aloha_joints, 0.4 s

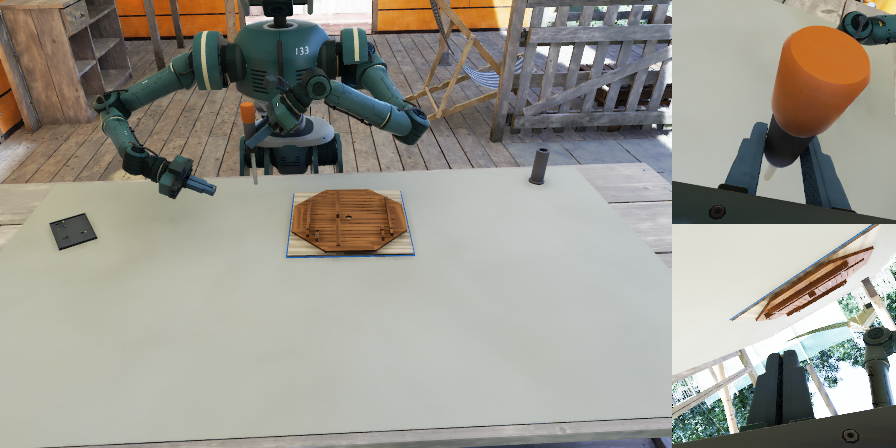R joints 16 69 -33 109 -45 49 -65, 404 -193 116, 18 92 -35, -92 29 27, 2. L joints 67 25 -54 111 -99 68 -4, 429 -67 267, 13 -79 -60, -99 -17 0, 29. Torso joints 332. Base. Camera 1610 95 793, -83 3 -55, 5 100 -1
[1.163, 0.433, -0.939, 1.937, -1.727, 1.187, -0.072, 0.26, 0.275, 1.204, -0.568, 1.908, -0.789, 0.857, -1.129, 0.02, 0.332, 0.000, 0.000, 0.000]

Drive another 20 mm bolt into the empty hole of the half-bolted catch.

[1.163, 0.434, -0.937, 1.938, -1.726, 1.185, -0.072, 0.00, 0.267, 0.955, -0.604, 1.918, -0.827, 0.771, -1.411, 0.00, 0.332, 0.000, 0.000, 0.000]
